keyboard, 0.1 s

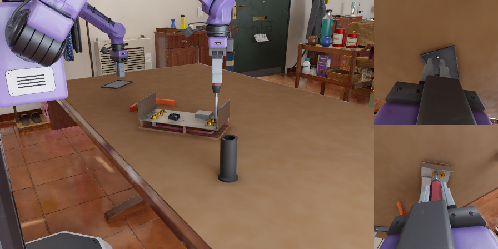R 86 221 990, -1 100 1, -7 1 -100, 28. L -346 352 1691, 0 100 -1, 66 -1 -75, 17. Base. Camera 1155, -1 35 94, 100 2 0

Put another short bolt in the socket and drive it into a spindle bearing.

R> a1 w1 x28
